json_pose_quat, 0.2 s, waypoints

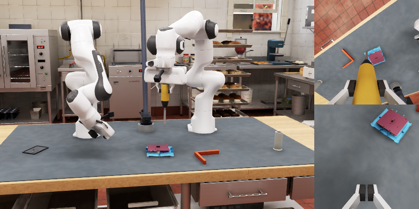R 456 -257 108, -29 52 -80, 84 54 5, 4. L 565 21 353, 0 -1 -100, -53 -85 0, 37. Camera 2123 -259 612, -97 15 -20, 15 99 0
{"right": {"position": [0.456, -0.257, 0.108], "rotation": [0.263, -0.448, -0.838, -0.170], "gripper": 0.004}, "left": {"position": [0.565, 0.021, 0.353], "rotation": [0.003, 0.962, -0.274, 0.003], "gripper": 0.037}}

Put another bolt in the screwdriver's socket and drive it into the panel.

{"right": {"position": [0.448, -0.310, 0.106], "rotation": [0.241, -0.440, -0.851, -0.156], "gripper": 0.007}, "left": {"position": [0.586, 0.017, 0.358], "rotation": [0.003, 0.966, -0.259, 0.004], "gripper": 0.027}}
